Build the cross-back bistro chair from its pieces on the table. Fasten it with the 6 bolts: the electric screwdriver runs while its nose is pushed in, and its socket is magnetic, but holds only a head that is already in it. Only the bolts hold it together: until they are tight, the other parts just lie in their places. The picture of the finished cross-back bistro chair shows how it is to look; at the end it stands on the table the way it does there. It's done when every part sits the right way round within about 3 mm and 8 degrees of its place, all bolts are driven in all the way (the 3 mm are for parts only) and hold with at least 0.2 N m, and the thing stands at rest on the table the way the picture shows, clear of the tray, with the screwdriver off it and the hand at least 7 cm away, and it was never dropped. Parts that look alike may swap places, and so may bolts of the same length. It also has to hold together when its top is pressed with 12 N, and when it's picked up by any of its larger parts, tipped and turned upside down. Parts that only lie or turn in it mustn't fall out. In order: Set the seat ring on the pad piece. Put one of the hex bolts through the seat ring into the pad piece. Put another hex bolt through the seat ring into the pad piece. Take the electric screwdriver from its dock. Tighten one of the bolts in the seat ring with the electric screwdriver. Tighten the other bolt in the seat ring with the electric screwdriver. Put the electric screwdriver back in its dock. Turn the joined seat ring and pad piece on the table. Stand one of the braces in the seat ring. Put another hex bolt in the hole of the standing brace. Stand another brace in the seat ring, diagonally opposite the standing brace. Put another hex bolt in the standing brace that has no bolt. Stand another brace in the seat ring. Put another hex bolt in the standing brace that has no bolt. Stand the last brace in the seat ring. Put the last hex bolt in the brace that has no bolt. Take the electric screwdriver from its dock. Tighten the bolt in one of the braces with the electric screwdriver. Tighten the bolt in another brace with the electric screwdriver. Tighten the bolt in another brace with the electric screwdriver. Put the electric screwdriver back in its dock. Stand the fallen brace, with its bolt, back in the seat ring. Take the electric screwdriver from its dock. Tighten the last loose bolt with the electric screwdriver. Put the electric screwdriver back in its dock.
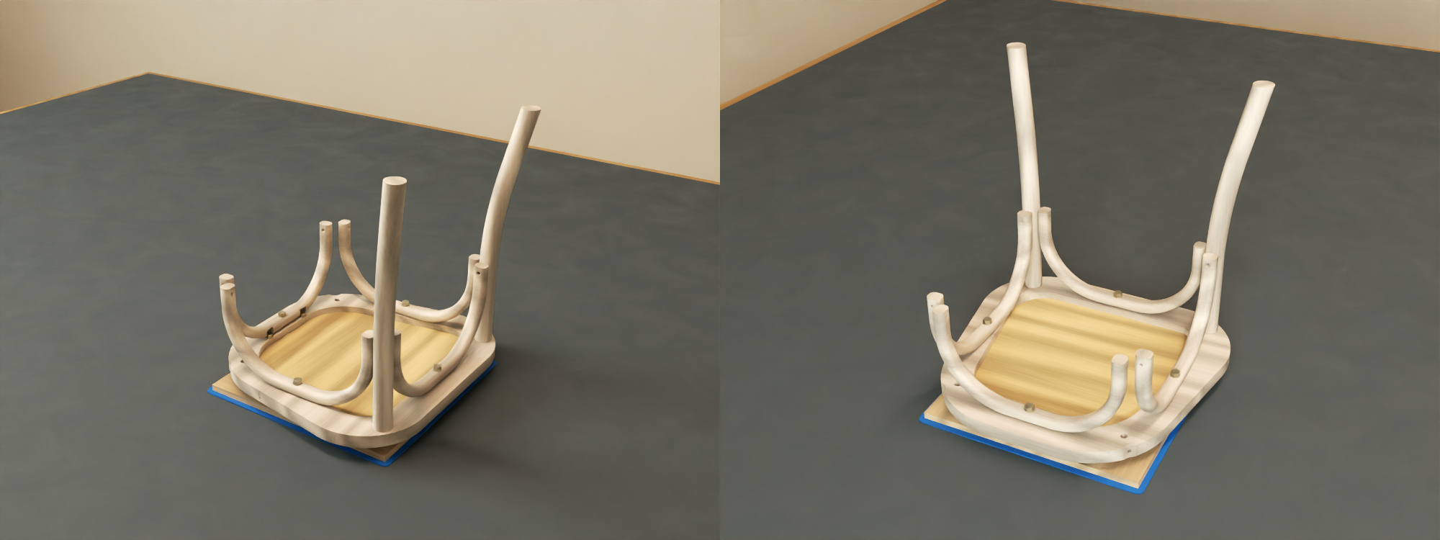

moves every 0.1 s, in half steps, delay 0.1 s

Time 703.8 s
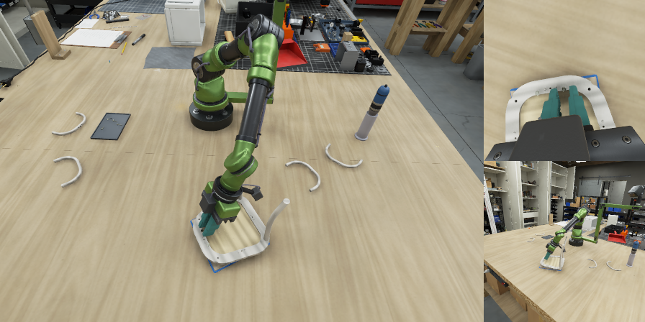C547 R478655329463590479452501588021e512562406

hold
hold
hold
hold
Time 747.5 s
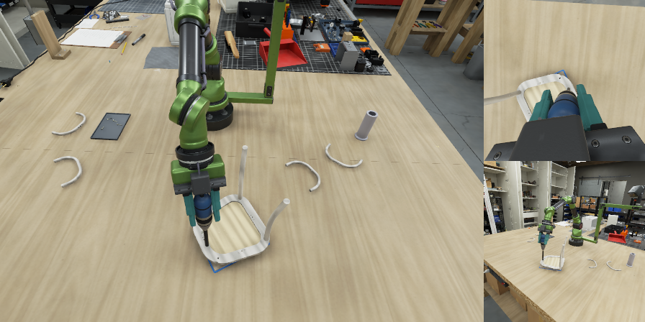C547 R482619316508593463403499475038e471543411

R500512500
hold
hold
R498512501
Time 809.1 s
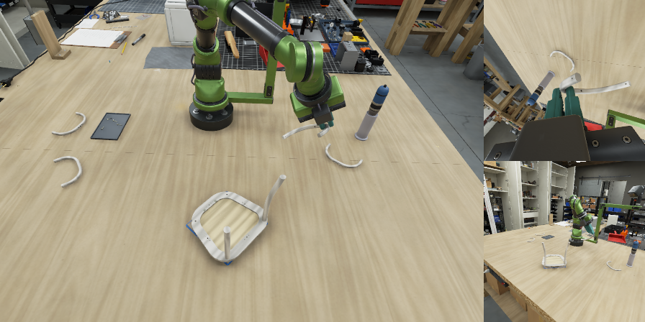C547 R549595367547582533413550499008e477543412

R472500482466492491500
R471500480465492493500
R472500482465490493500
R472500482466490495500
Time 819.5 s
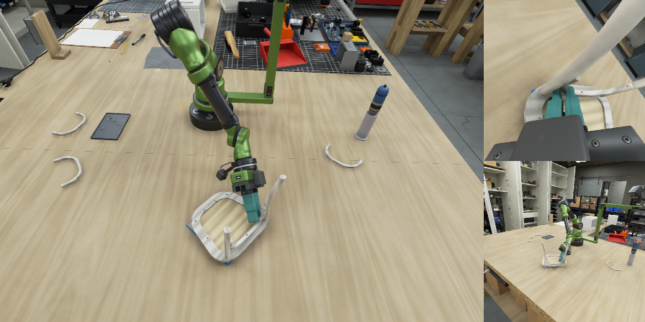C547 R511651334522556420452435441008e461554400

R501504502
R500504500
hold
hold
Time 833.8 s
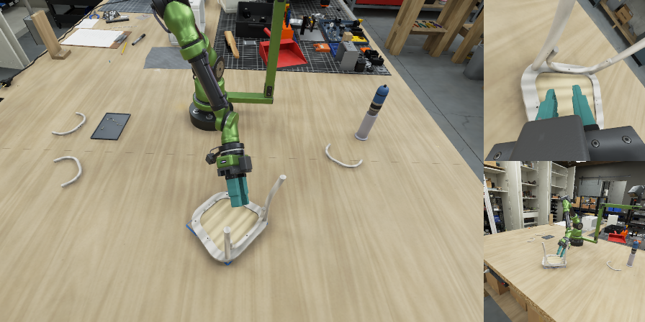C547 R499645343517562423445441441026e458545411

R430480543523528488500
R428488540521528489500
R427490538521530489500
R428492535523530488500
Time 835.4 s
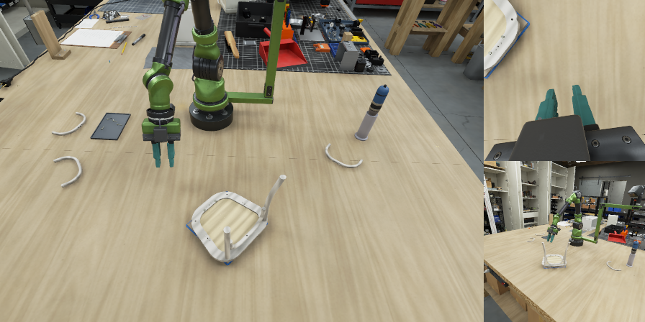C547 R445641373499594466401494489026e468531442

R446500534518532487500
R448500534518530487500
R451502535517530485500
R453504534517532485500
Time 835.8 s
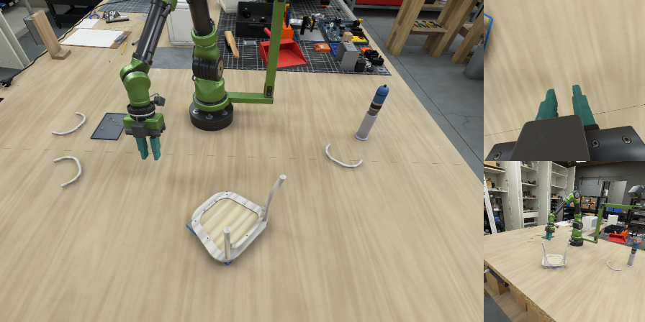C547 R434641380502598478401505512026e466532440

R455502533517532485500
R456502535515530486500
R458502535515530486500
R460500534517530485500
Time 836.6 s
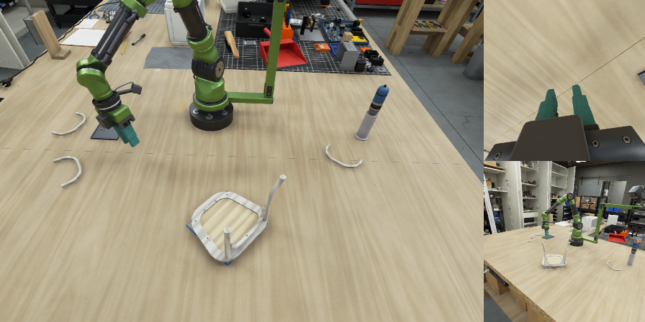C547 R415641396520598498420517558026e456536430

R470500540514530484500
R470498540516530483500
R470498540516530483500
R472500543514530484500
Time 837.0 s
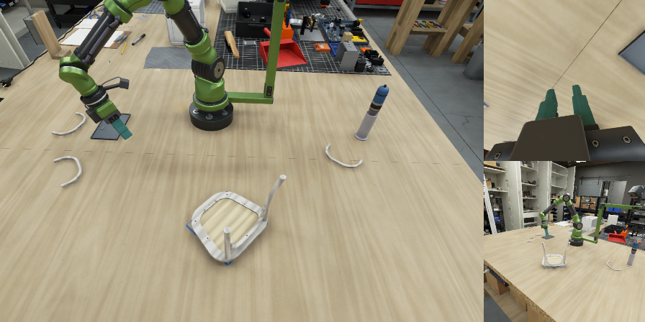C547 R409641404532595503439519577026e450539426

R474500545514530484500
R474500545514530482500
R475500546514530482500
R476500545514530482500
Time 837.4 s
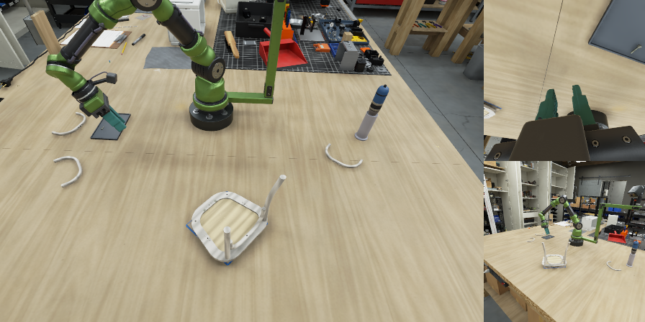C547 R403641414545589504461516590026e441544423

R475502544514530482500
R473506547514528482500
R469508552513528480500e444544497
R465512554513528480500
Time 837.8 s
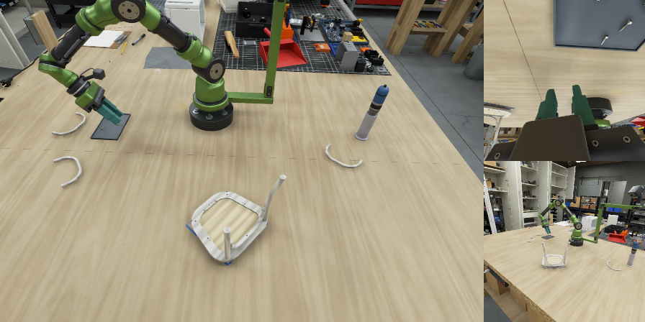C547 R397641424558582502484510598026e431550423

R464518555512528481500e438556506
R467530549511524484500e442564498
R474542537509518488500e450570488
R485544521505512492500e466560483
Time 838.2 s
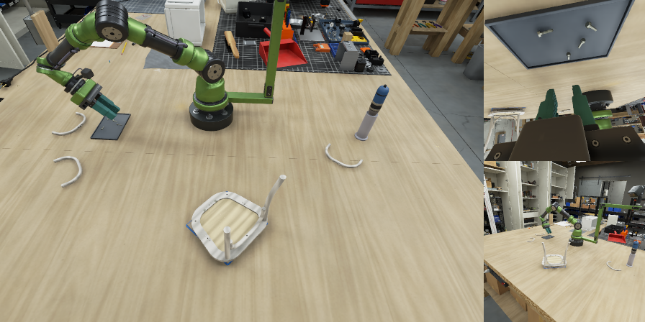C547 R389647435568573496504502600026e417563423

R495536510
R499524503e494522487
R500514500
hold
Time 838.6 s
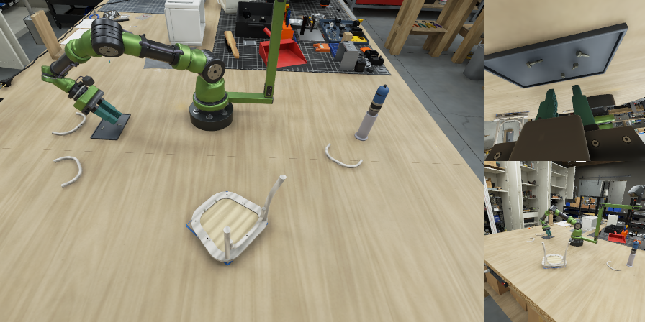C547 R388653437570571494508500600026e412572420

hold
hold
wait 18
R498504501500500500489
R499512503
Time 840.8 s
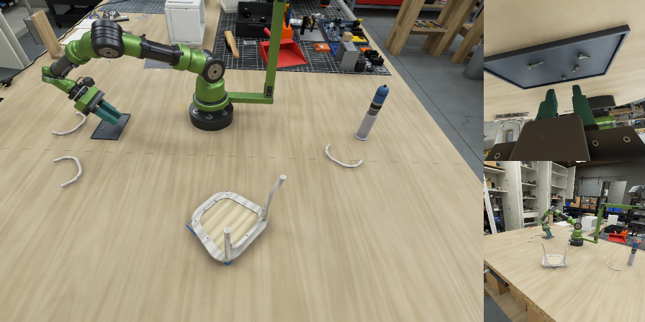C547 R388654437569572494508500600026e412573419

R499520506
R498518504
R498514501
R500510500
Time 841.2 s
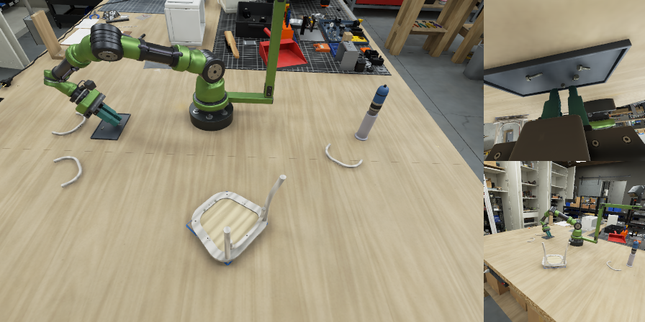C547 R388657438570572494508500600015e411575420

R501506502500502500500
hold
hold
R500500500500500500485
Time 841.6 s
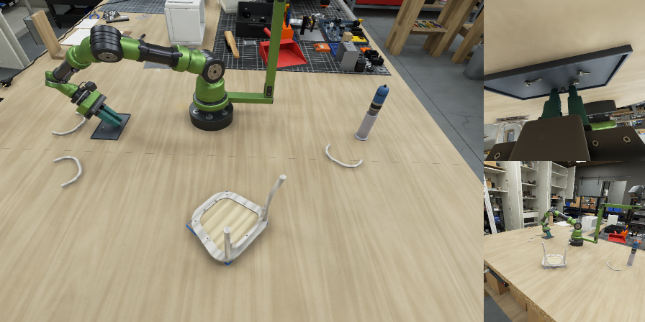C547 R388658438570572494508500600015e410576420

hold
hold
hold
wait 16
R500490500
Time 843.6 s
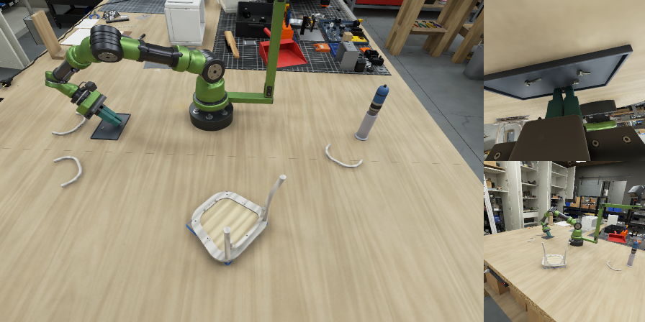C547 R388658438570572494508500600006e410576420

R500474500
R506458491498496501500
R515446479496490505500
R525454461492484510500
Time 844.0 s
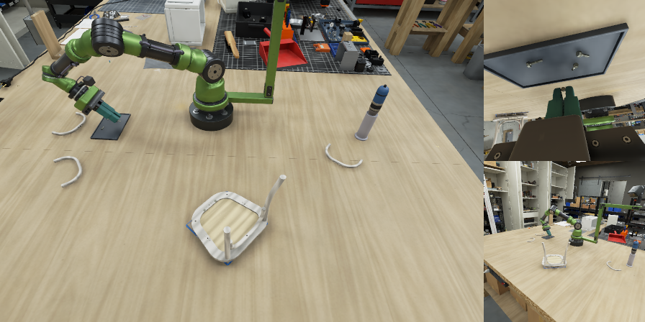C547 R389652437569572495506501600006e412572420

R535478446487476513500
R539496438483472515500e559464463
R539502438483472515500
R537500442483472515500
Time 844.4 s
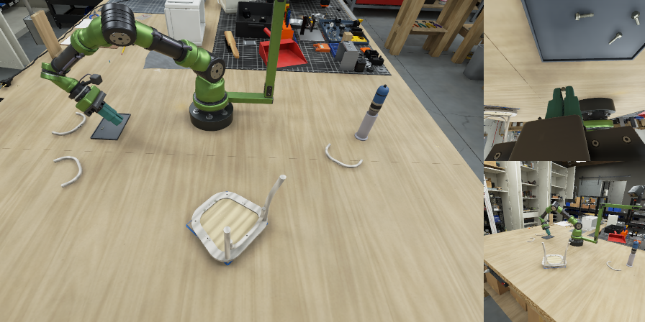C547 R396647425561579499488511599006e424562414

R533500444482470513500
R532500445482470513500
R532500445482470513500
R533500447481470514500
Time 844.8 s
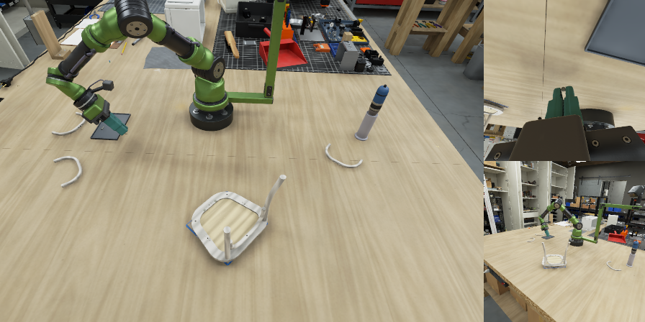C547 R404648413553585501464521591006e436555411

R534500448481470512500
R537498449481472512500
R541498449481472512500
R548498449481470512500
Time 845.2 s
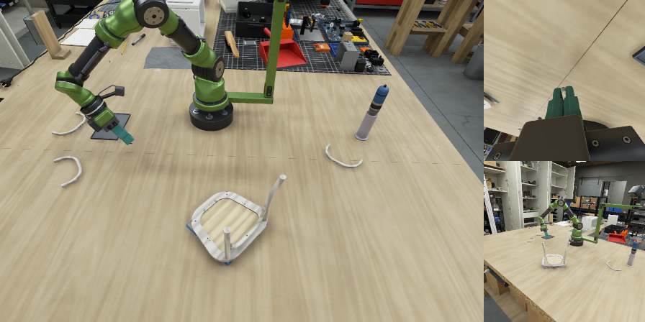C547 R412647401544590499443529577006e446549411

R554500450481470512500
R558500453480470510500e546478514
R562498452480470510500
R567498452480470510500
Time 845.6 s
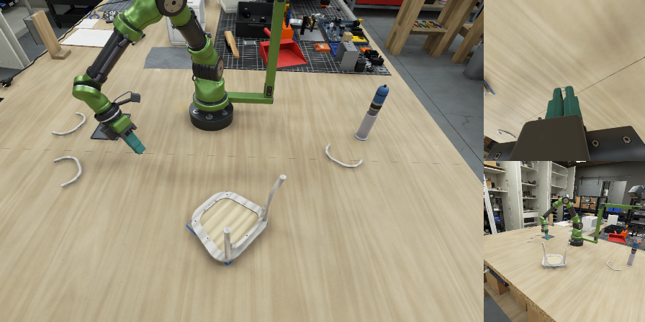C547 R424647391537593495425533557006e456543414

R573498450482470509500
R575496451482470509500
R575496451479470508500
R574498452479470508500
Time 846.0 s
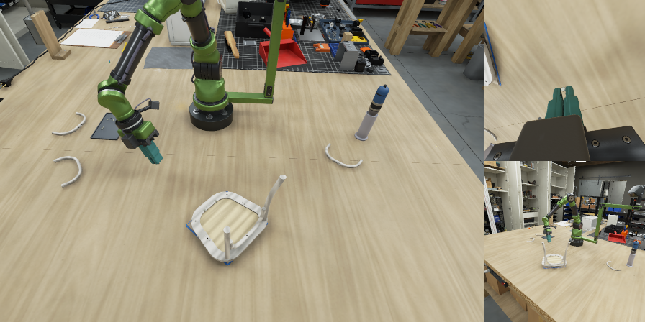C547 R440647380532594490412534533006e464539420

R571498451479470508500
R568498451479470508500
R567500452480470505500
R565500450480470505500
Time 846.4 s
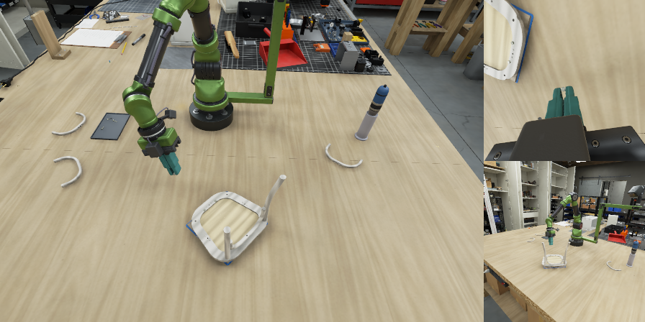C547 R455647369529594482405531507006e469537423

R563496449478470506500
R560494449478470506500
R558494450480470505500
R557498451480470505500
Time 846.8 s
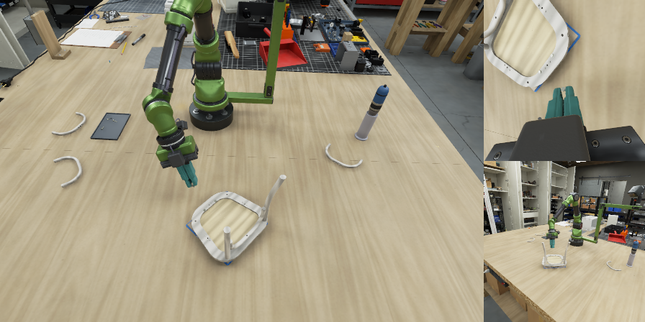C547 R469646358530592475405526480006e472537423

R556498449477470505500
R556498449477470505500
R556498449479470504500
R557498448478470502500e511514477
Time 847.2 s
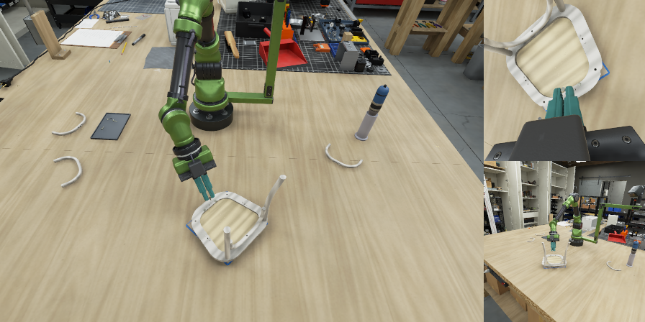C547 R481646347533588467412517455006e474538419

R556496446476472503500
R560494444476472503500
R563494442478472502500
R559502447480474503500
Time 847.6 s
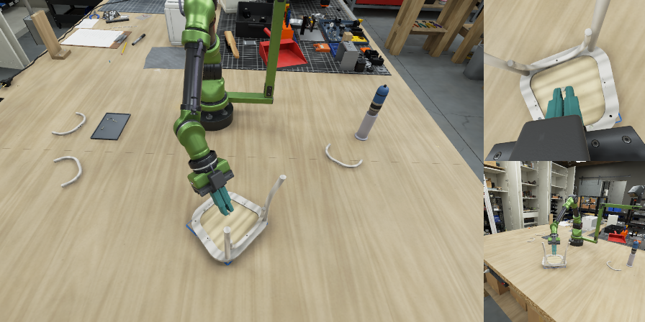C547 R494645335540583461424506435006e476542414

R550512452484480501500
R534520467488486500500
R514526484
R501522497
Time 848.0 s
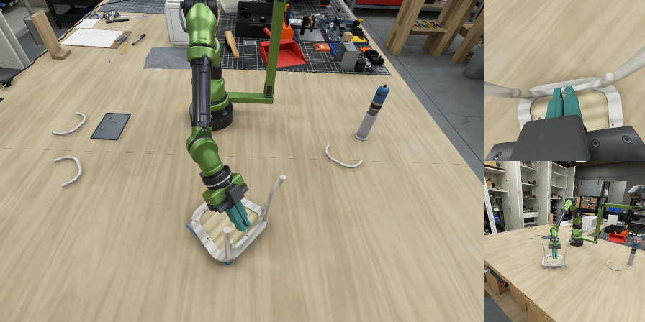C547 R504648327544579458434498425006e476547406

R498514501
hold
R500502500
hold
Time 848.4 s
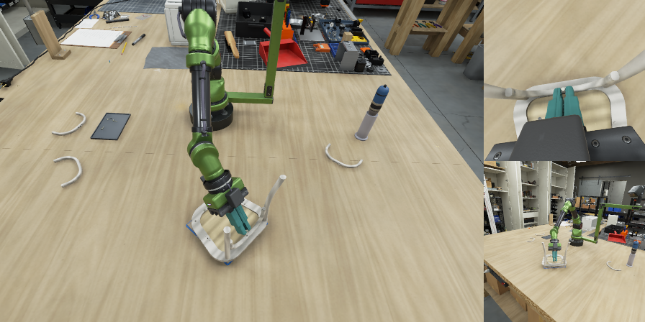C547 R504650326544579458433498425006e475549404

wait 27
R500502500
R502504499
hold
R502502499
R500502500
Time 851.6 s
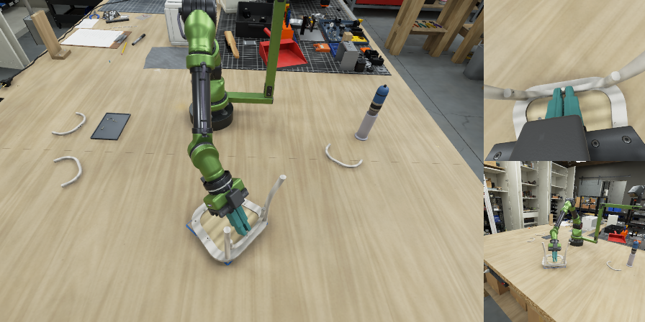C547 R504651326544579458433498425006e475549404

R500504500
hold
R500502500
R500502500
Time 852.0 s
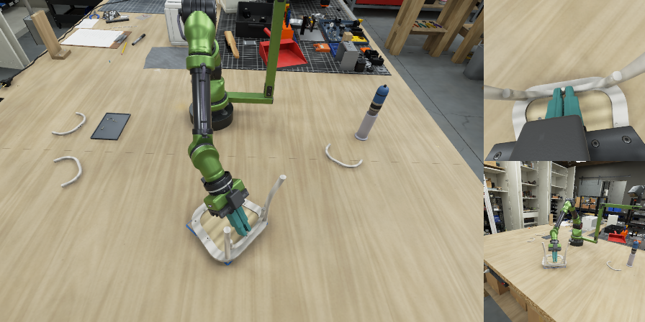C547 R504652326544579458433498425006e475549404

R500504500
hold
R500502500
R500502500
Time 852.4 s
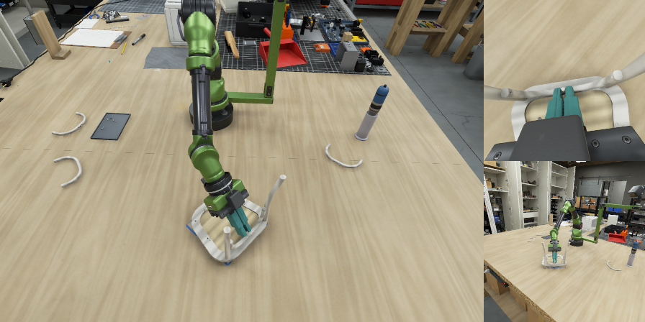C547 R504652326544579458433498425006e475550403

R499502498
hold
hold
hold
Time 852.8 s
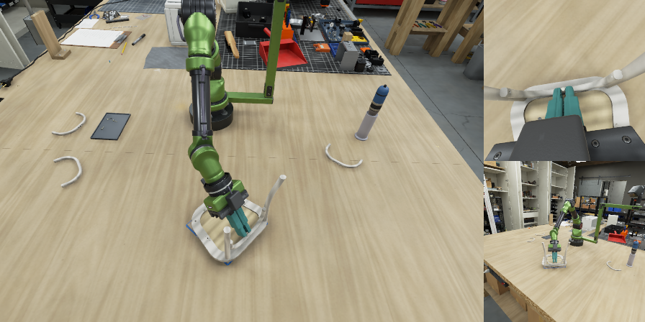C547 R504652326544579458433498425006e475550403

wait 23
R500502500
R500504500
R501506502
R503506501
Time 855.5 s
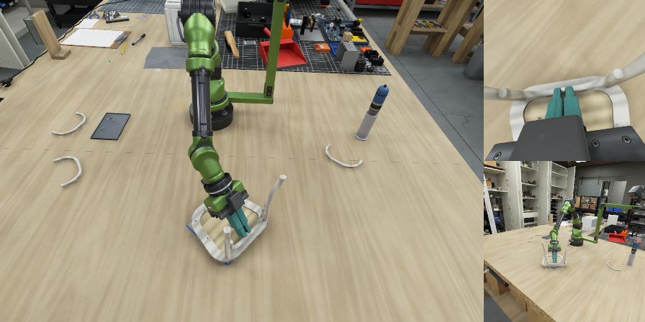C547 R504653326544579458433498425006e475550403

R502506499
R502504499
R500502500
hold
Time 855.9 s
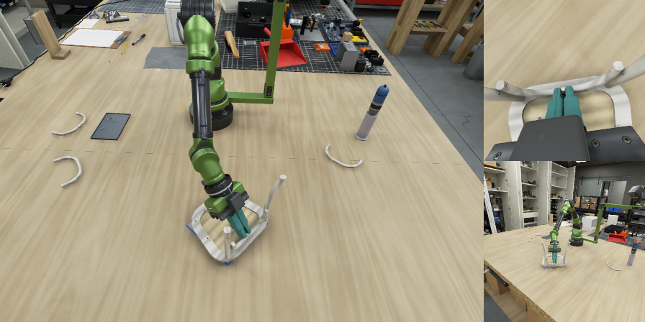C547 R504654326544579458433498425006e475551402

hold
hold
hold
hold
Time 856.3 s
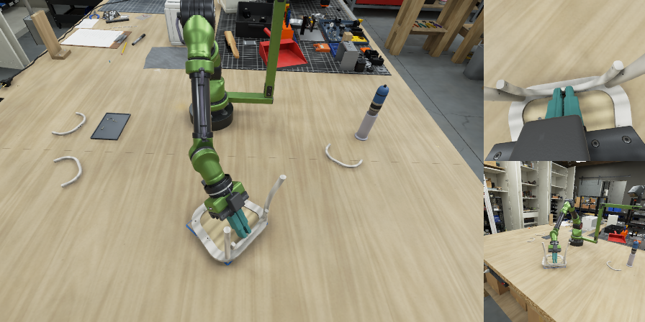C547 R504654326545579458433498425006e475551402

hold
hold
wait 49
R498504501
hold
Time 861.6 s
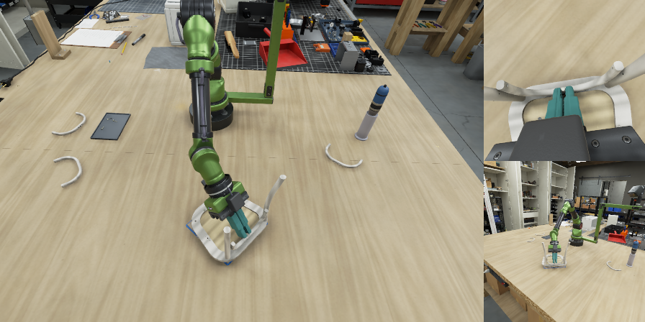C547 R504654326545579458433498425006e475551402

hold
hold
R499506503
hold
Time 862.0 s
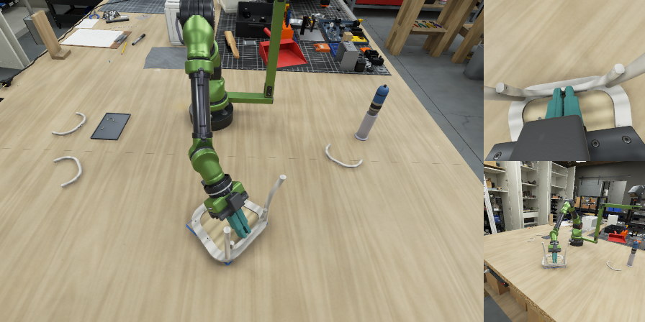C547 R504654326545579457433498425006e474551402

hold
R500504500
hold
hold
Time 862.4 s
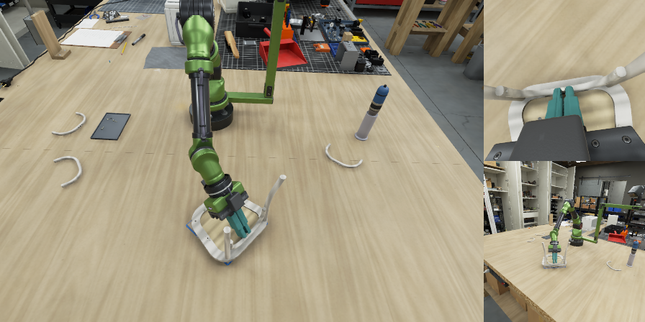C547 R504654326545579457433498425006e474551402

hold
hold
hold
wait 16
R500502500500500500514
